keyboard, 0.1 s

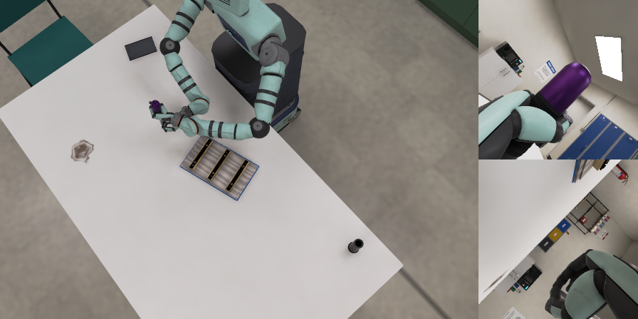R -438 1805 841, -99 8 10, -10 0 -100, 0, tips 15 34 90, 16 42 91, 6 37 58. L -443 1636 872, -50 -25 83, 83 16 54, 0, tips 31 -53 87, 16 -29 66, 5 -26 63. Base. Camera 1909, -4 94 34, 100 5 0

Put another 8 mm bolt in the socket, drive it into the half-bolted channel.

-
